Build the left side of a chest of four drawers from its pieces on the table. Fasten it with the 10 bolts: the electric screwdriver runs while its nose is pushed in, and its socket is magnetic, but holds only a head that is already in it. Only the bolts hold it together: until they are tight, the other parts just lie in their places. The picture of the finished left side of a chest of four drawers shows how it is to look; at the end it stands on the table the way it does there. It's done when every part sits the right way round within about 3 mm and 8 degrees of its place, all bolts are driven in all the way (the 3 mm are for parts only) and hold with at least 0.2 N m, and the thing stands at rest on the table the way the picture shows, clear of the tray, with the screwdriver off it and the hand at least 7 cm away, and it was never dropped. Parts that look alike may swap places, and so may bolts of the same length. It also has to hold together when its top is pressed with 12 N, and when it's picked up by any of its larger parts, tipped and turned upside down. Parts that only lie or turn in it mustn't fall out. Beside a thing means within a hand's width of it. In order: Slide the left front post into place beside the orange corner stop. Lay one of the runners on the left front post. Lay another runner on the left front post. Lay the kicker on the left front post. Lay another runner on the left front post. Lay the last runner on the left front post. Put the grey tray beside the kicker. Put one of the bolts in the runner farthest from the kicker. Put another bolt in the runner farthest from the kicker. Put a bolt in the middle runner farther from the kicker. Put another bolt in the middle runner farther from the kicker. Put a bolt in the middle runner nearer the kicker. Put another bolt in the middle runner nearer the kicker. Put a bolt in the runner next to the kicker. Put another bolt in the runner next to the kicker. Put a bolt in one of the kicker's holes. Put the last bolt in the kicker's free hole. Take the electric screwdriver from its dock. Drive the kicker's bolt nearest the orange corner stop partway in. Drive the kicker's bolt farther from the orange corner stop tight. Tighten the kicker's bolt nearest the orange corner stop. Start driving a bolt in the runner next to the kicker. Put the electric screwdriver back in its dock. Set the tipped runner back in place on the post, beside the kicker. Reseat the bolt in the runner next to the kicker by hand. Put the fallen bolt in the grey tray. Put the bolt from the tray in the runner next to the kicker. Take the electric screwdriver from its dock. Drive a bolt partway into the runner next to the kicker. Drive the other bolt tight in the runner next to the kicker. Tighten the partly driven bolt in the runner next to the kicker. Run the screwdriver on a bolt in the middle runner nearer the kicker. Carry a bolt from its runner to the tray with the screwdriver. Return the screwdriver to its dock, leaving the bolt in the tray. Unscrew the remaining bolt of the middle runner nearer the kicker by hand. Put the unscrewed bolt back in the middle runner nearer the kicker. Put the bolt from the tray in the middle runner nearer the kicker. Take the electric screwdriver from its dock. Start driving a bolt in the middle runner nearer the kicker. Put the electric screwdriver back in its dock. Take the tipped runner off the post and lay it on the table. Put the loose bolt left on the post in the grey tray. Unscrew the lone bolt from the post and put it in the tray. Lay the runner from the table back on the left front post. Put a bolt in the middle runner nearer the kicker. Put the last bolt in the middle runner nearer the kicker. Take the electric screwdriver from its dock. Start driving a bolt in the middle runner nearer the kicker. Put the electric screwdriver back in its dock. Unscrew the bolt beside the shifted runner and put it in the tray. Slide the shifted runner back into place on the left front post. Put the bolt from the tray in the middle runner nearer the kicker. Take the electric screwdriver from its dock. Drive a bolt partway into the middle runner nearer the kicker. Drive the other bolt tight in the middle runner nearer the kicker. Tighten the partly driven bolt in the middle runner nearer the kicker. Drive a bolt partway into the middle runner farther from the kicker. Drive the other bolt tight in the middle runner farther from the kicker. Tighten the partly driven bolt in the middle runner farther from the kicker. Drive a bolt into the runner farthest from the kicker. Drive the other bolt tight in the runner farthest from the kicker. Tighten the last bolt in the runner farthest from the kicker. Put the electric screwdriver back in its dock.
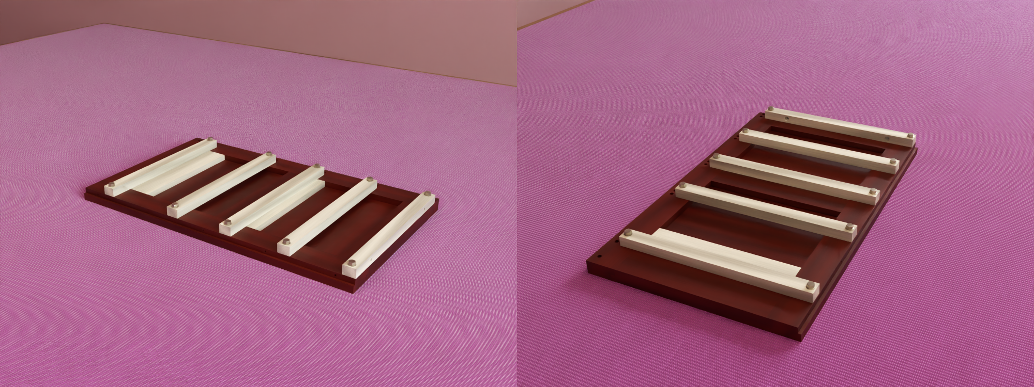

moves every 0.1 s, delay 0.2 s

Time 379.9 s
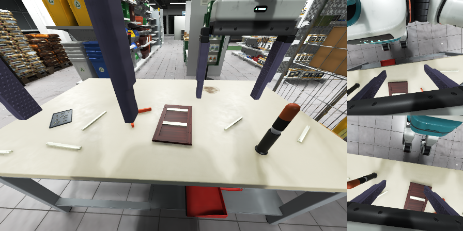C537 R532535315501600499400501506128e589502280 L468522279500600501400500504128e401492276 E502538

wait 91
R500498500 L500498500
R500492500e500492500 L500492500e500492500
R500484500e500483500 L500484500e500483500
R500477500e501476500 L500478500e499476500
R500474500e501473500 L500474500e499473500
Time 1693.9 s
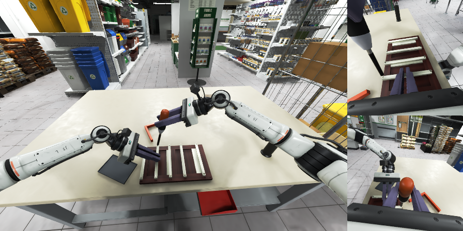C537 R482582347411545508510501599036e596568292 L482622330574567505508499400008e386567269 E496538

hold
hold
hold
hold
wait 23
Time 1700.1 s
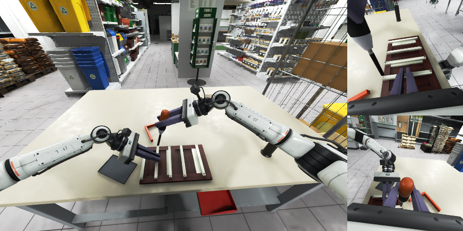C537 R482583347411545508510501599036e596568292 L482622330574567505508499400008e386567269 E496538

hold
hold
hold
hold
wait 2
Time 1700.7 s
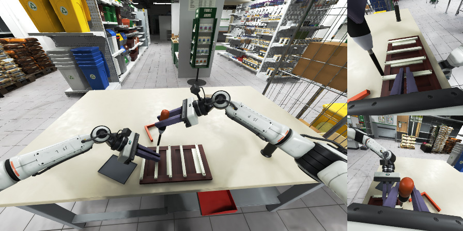C537 R482583347411545508510501599036e596568292 L482622330574567505508499400008e386567269 E496538

hold
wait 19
R499501500501500500500
R498503499501499499500
R498504499501499499500
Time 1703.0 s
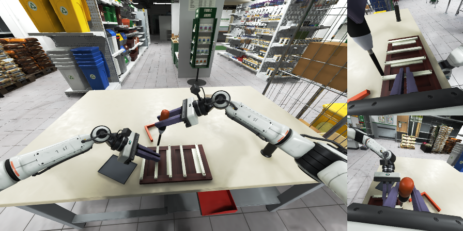C537 R482583347411545508510501599036e596568292 L482622330574567505508499400008e386567269 E496538

R499503500
R499502500
R500501500
R500501501
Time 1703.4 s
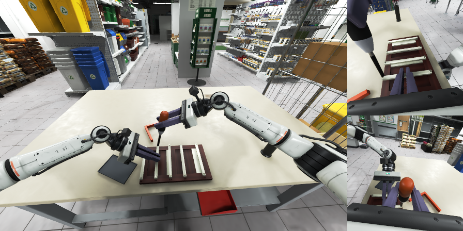C537 R482584347411546508509500600036e595568292 L482622330574567505508499400008e386567269 E496538

R500501503
R499502503
R498502500
R497501499500500499500
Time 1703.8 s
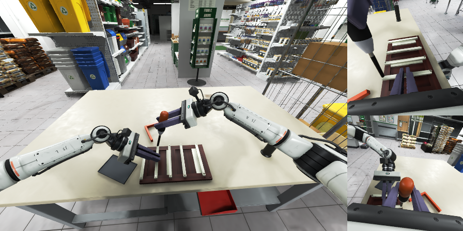C537 R481584347411545508509500600036e595568292 L482622331574567505508499400008e386567269 E496538

R496501500500500498500
R495501502499500498500
R494501502499500497500
R494500501500500497500
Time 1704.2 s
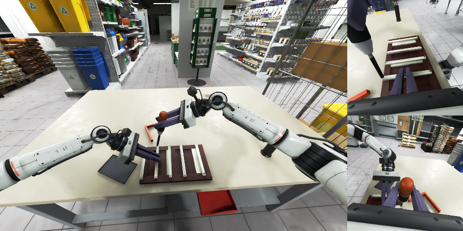C537 R480585347412547509509499600036e594568293 L482622331574567505508499400008e386567269 E496538

R494501501500500497500
R494501501500500497500
R494500501499500497500
R495500501499500498500
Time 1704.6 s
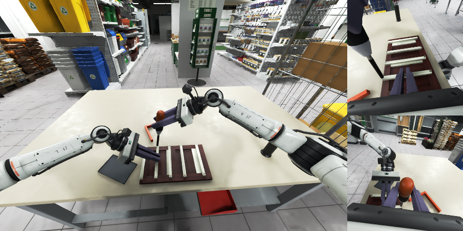C537 R478585348415551508509499600036e591565295 L482622330574567505508499400008e386567269 E496538

R495500501500500497500
R494501501500500497500
R494500501499500497500
R495500501499500497500
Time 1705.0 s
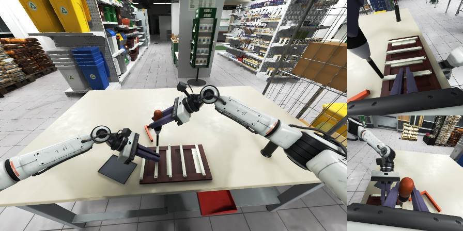C537 R476585348417556508509500600036e589563297 L482622330574567505508499400008e386567269 E496538

R495500501500500497500
R495500501500500497500
R495500501500500497500
R495500501500500496500
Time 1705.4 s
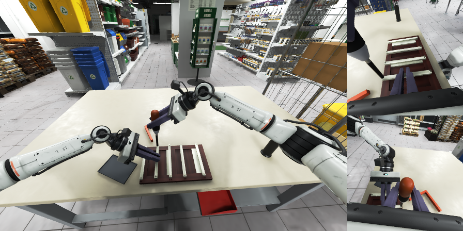C537 R474585348421561507509500600036e585560300 L482622330574567505508499400008e386567269 E496538

R497501501
R499503501
R500504500
R500505500
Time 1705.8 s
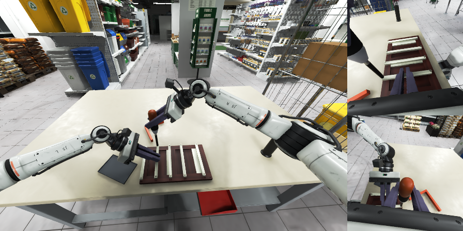C537 R472586348424565507509500600036e582558301 L482622330574567505508499400008e386567269 E496538

R500506501
R500506501
hold
R499505500500500500500
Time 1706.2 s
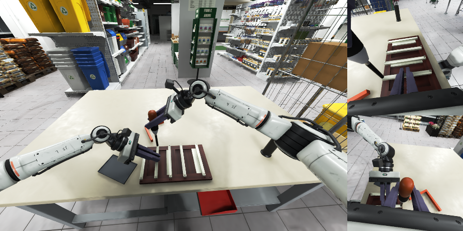C537 R472586348424565507509500600036e582558301 L482622331574567505508499400008e386567269 E496538

hold
R500506501
hold
hold
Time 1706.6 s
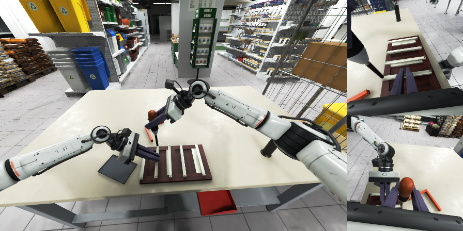C537 R472586348424565507509500600036e582558301 L482622331574567505508499400008e386567269 E496538

R499505500
hold
hold
hold
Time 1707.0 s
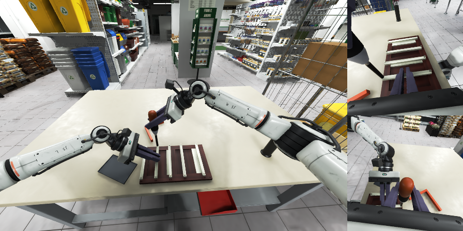C537 R472586349424565507509500600036e582558301 L482622331574567505508499400008e386567269 E496538

hold
hold
hold
hold
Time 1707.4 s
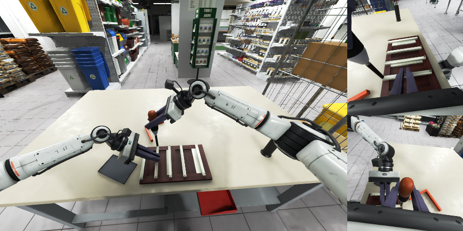C537 R472586349424565507509500600036e582558301 L482622331574567505508499400008e386567269 E496538

hold
hold
hold
hold
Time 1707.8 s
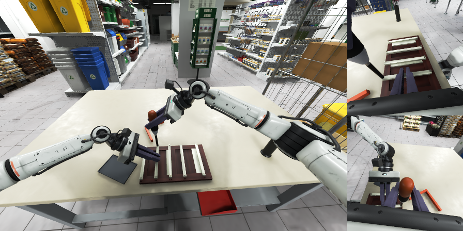C537 R472587349424565507509500600036e582558301 L482622331574567505508499400008e386567269 E496538

R500503500
R500502500
hold
hold
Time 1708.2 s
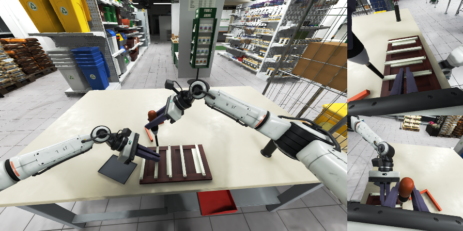C537 R472586348424565507509500600036e582558301 L482622331574567505508499400008e386567269 E496538

hold
hold
hold
hold
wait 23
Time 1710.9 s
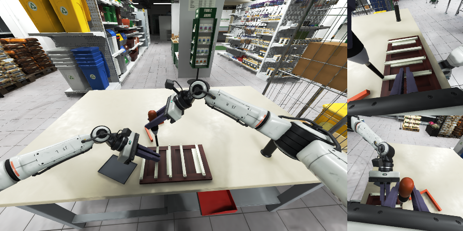C537 R472586348424565507509500600036e582558301 L482622330574567505508499400008e386567269 E496538

hold
hold
hold
hold
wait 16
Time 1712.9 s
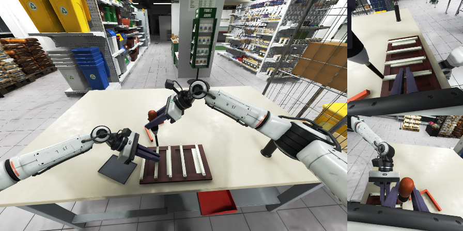C537 R472586348424565507509500600036e582558301 L482622330574567505508499400008e386567269 E496538

hold
hold
hold
hold
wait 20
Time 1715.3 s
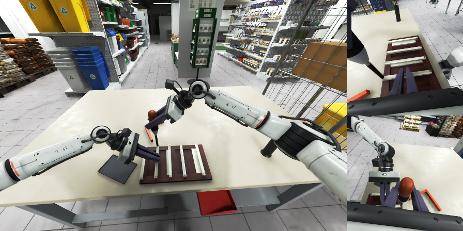C537 R472586348424565507509500600036e582558301 L482622330574567505508499400008e386567269 E496538

hold
hold
hold
hold
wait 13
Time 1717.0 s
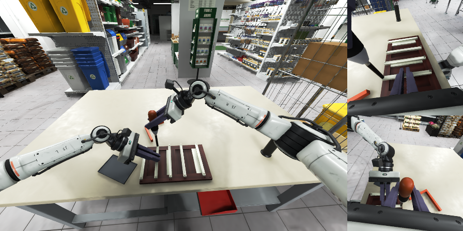C537 R472586348424565507509500600036e582558301 L482622330574567505508499400008e386567269 E496538

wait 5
R500501500
R500499500
R500497500
R500495501
R500492501
R500489500
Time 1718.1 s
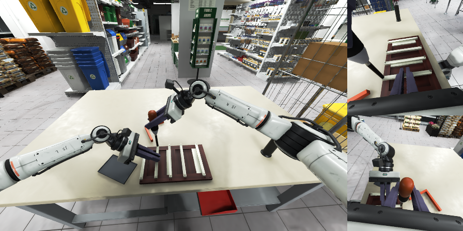C537 R472586348424565507509500600036e582558301 L482622330574567505508499400008e386567269 E496538

R502488497
R507488493500500501500
R517492483500500503500
R525496474500500505500
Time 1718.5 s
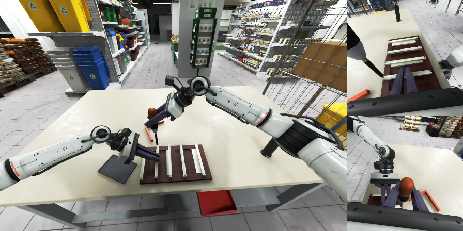C537 R472582348424565507509500600036e583556301 L482622330574567505508499400008e386567269 E496538

R529497469500500506500
R528498466500500506500
R523498464500499506500
R514498463500499506500
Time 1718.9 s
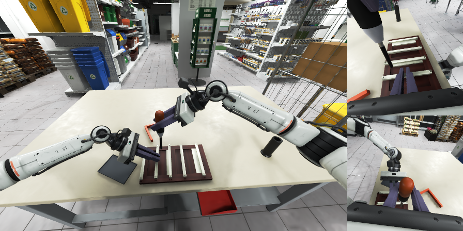C537 R482580338420560508510499600036e597559295 L482622330574567505508499400008e386567269 E496538

R501498460500499506500
R491499457500499506500e514504486
R489500460500500505500
R491502467500500505500
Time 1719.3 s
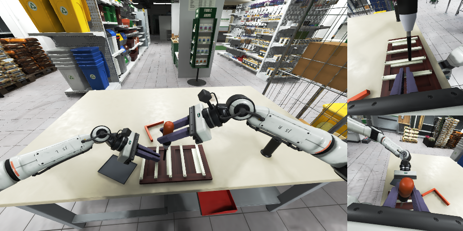C537 R488579321415552509510499600036e610562284 L482622330574567505508499400008e386567269 E496538

R495505481
R498508493
R500506499
R500504500
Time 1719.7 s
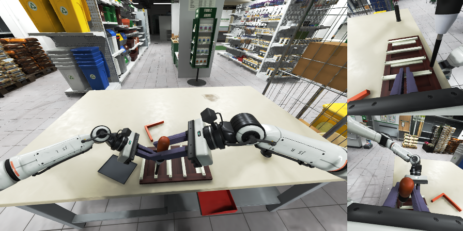C537 R484580307412546509510500600036e613565280 L482621330574567505508499400008e386567269 E496538

hold
R500501501
hold
hold
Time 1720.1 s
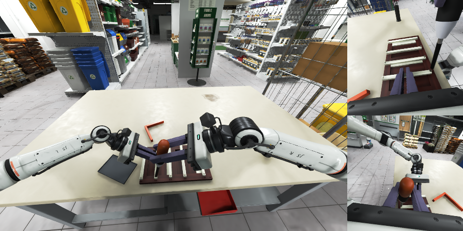C537 R484582307412546509510500600036e613565279 L482621330574567505508499400008e386567269 E496538

hold
hold
hold
hold
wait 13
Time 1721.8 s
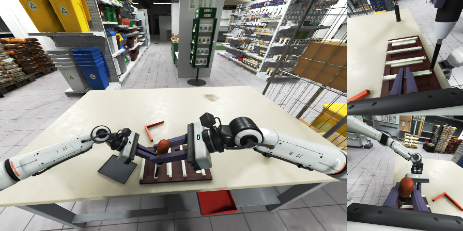C537 R484582307412546509510500600036e613566279 L482621330574567505508499400008e386567269 E496538

hold
hold
hold
hold
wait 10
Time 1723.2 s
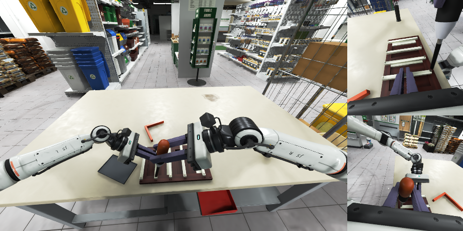C537 R484582307412546509510500600036e613566279 L482621330574567505508499400008e386567269 E496538

hold
hold
hold
hold
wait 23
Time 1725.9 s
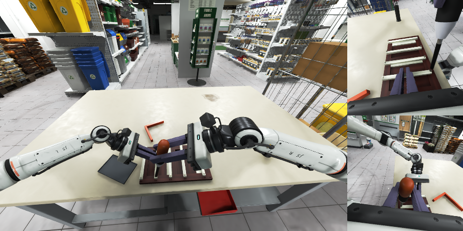C537 R484582307412546509510500600036e613566279 L482621330574567505508499400008e386567269 E496538

hold
hold
hold
hold
hold
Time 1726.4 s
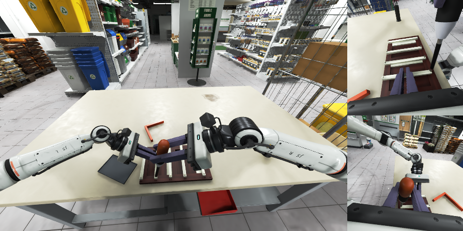C537 R484582307412546509510500600036e613566279 L482621330574567505508499400008e386567269 E496538

hold
hold
hold
hold
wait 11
